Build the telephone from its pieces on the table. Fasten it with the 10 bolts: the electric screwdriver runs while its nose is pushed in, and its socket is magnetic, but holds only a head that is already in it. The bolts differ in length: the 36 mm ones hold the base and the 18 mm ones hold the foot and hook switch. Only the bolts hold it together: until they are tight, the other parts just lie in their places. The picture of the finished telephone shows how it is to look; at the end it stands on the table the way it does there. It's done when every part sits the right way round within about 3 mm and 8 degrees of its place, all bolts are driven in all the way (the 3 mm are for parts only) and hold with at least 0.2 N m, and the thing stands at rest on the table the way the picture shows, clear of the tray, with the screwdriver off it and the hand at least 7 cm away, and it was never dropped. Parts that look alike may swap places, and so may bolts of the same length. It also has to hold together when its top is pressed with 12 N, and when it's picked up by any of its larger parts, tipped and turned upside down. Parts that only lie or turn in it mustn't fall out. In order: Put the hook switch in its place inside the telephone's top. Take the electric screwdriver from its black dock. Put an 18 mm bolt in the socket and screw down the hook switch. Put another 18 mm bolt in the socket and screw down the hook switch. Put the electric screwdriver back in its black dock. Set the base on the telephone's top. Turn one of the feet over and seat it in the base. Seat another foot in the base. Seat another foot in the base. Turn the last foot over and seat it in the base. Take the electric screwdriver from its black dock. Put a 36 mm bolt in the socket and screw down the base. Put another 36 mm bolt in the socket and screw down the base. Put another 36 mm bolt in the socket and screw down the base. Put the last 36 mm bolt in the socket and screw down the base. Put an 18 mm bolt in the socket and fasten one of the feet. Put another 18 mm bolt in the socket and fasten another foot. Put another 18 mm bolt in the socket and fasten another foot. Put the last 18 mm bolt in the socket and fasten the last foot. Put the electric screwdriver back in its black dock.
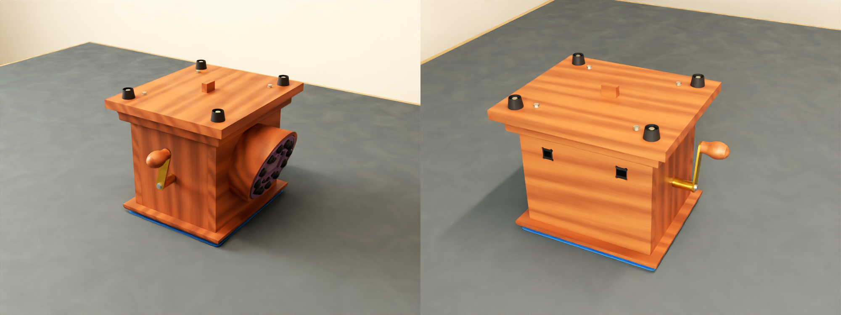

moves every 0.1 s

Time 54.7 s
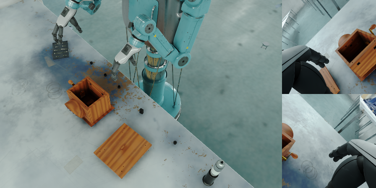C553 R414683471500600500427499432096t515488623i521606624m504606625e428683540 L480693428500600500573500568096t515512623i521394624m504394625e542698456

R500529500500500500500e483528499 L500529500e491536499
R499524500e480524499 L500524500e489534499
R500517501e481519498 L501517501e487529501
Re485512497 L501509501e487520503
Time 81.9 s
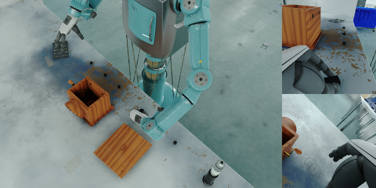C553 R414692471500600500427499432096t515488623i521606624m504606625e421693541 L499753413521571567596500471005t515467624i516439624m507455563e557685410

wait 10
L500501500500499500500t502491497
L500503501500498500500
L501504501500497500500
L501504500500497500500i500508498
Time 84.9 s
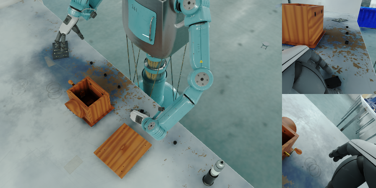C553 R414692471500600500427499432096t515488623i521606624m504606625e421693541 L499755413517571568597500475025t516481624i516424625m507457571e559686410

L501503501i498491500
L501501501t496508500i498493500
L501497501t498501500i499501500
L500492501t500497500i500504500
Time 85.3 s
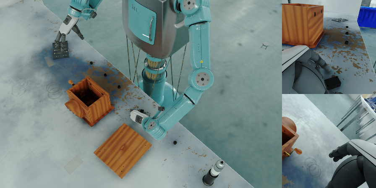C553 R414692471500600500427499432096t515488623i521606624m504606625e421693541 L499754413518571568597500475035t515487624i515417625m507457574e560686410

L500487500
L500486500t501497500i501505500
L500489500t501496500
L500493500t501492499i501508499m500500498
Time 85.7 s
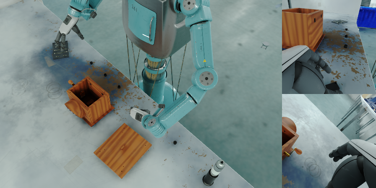C553 R414692471500600500427499432096t515488623i521606624m504606625e421693541 L499749413518572568597500475028t515482624i515423625m507457574e563684409

Lt501488498i501511498m500500497
L500499500t500502500i499500500m500500501
Lt499506501i499495501
hold
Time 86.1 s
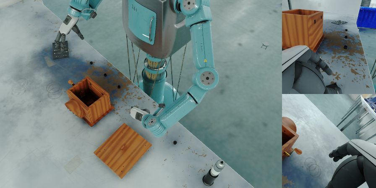C553 R414692471500600500427499432096t515488623i521606624m504606625e421693541 L499748413518571568597500475022t515479624i515427625m507457574e563683409

hold
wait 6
L499500500500499500500
L498500501499497501500
L496500501497493501500
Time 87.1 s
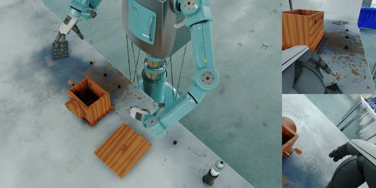C553 R414692471500600500427499432096t515488623i521606624m504606625e421693541 L498748413516572568597500477027t515482624i515424625m507457575e564683409

L493499502494489501500
L492499503493486501500
L491499503492485502500e524491501
L491499502492484502500
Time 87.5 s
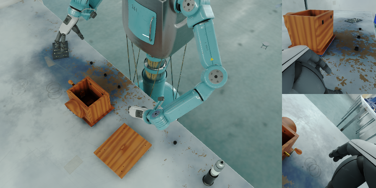C553 R414692471500600500427499432096t515488623i521606624m504606625e421693541 L495748414505577563600500492027t515482624i515424625m507457575e573681410

L492499501492483501500
L493499501492483500500
L494498500492483500500
L495498500491483500500
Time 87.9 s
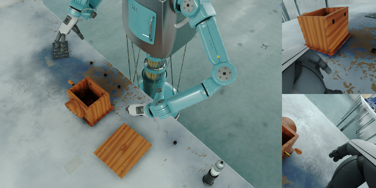C553 R414692471500600500427499432096t515488623i521606624m504606625e421693541 L491748413490585552598501519027t515482624i515424625m507457575e581676410

L497499500491484499500
L497498500492484499500
L497497501493485498500
L498497501494485498500
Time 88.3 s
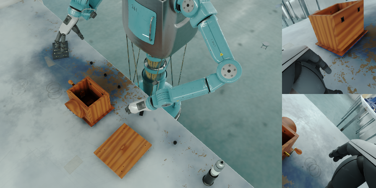C553 R414692471500600500427499432096t515488623i521606624m504606625e421693541 L489747413482591538592502540027t515482624i515424625m507457575e585672410

L500497499493484498500
L501498498492483497500
L502498497492483496500
L503498498492483495500
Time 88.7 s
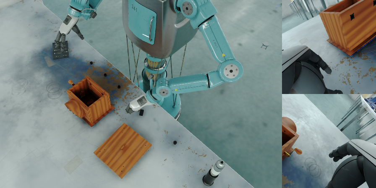C553 R414692471500600500427499432096t515488623i521606624m504606625e421693541 L489746413478595524580503560027t515482624i515424625m507457575e589680418

L504497499493483495500
L505497500493483495500
L507497501493483494500
L508497502494483494500
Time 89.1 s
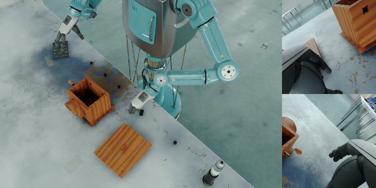C553 R414692471500600500427499432096t515488623i521606624m504606625e421693541 L492745412482598510563504577027t515482624i515424625m507457575e589688426

L508497502494484493500
L509497503495484493500
L509496504495484493500
L509498505496484493500
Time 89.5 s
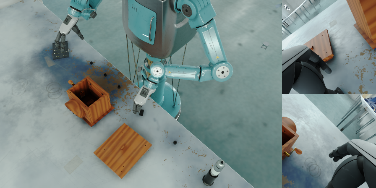C553 R414692471500600500427499432096t515488623i521606624m504606625e421693541 L496744413490599499544505590027t515482624i515424625m507457575e586695433

L508501505497487494500
L507505504497490495500
L504508502498494497500
L501508501
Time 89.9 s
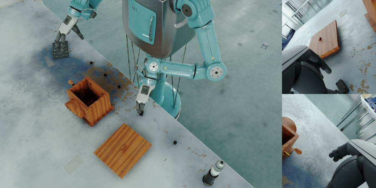C553 R414692471500600500427499432096t515488623i521606624m504606625e421693541 L499745414497600494530506595027t515482624i515424625m507457575e582700438

L500504501500500499500
hold
L500500500
hold
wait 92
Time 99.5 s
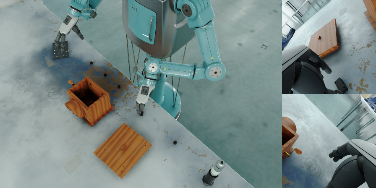C553 R414692471500600500427499432096t515488623i521606624m504606625e421693541 L499746414498600494530506595027t515482624i515424625m507457575e581700439

L500502500500499500500
L500505499500498500500
L500509499500496500500
L499513499501494499500
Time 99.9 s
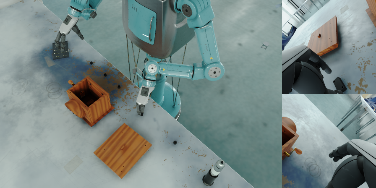C553 R414692471500600500427499432096t515488623i521606624m504606625e421693541 L499749414498600494526506596027t515482624i515424625m507457575e581701440

L500515499501494499500
L500514498500495500500
L501511498t500497500i500502500
L500507499500499500500t501493499i501506499m500500498
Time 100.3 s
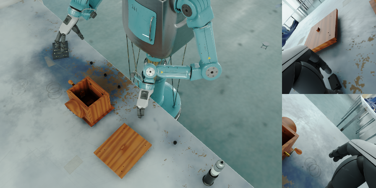C553 R414692471500600500427499432096t515488623i521606624m504606625e421693541 L499754413499600495520505598026t515482624i515425625m507457575e578703442

L500504500t501489499i501510499m500500497
Lt501487498i501511498m500500497
Lt501490499i500506499m500500497
L500504499t501489499i500506499m500500497
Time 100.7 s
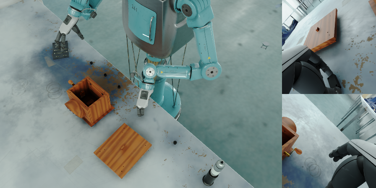C553 R414692471500600500427499432096t515488623i521606624m504606625e421693541 L499754414499600496520505598016t515476624i516433624m507457571e578703442

L501504499m500500497
Lt502489498i501507499m500500497
Lt502488498i501509498m500500497
Lm500500497
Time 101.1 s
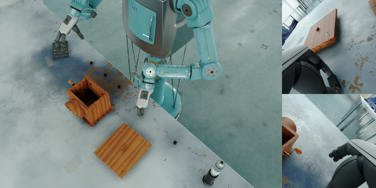C553 R414692471500600500427499432096t515488623i521606624m504606625e421693541 L499754414499600496520504598015t515475624i516434625m507457567e578703442

Lm500500497
Lt501487497m500500497
Lm500499498
hold
Lm500499499
Li501509498m500499499
hold
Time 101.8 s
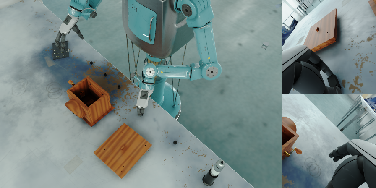C553 R414692471500600500427499432096t515488623i521606624m504606625e421693541 L499754414499600496520504598016t515475624i515434625m507455563e578703442

L501503498
L501499498
L500492498
R500500500 L500484499t501489498
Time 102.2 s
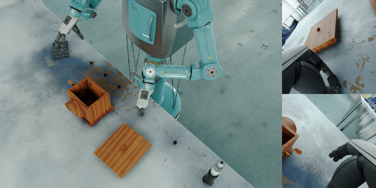C553 R414692471500600500427500432096t515488623i521606624m504606625e421693541 L499753413499600495520505598015t515474624i515434625m507455563e578703442

L500478500
L500479500
L500484500
L500491500i502510497
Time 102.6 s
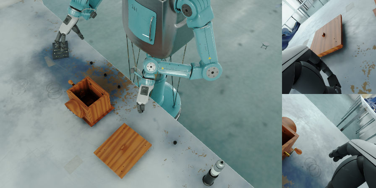C553 R414692471500600500427499432096t515488623i521606624m504606625e421693541 L499745413499600495520505598015t515474624i515434625m507455563e578703441

L500496500
Lt500489497
hold
hold
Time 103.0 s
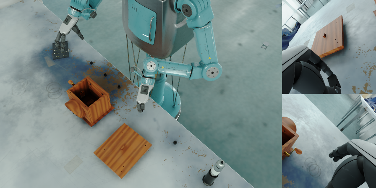C553 R414692471500600500427499432096t515488623i521606624m504606625e421693541 L499744413499600495520505598015t514474624i516434625m507455563e578703441

Lt501489498
hold
hold
hold
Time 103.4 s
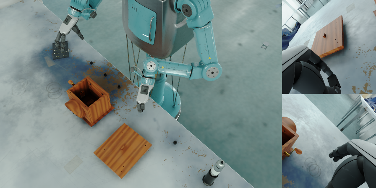C553 R414692471500600500427499432096t515488623i521606624m504606625e421693541 L499744413499600495520505598015t514474624i516434625m507455563e578703441

hold
Li501510498
hold
hold
hold
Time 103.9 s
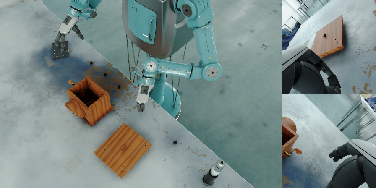C553 R414692471500600500427499432096t515488623i521606624m504606625e421693541 L499744413499600495520505598015t514474624i516433625m507455563e578703441

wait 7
Lt502489497
hold
hold
hold
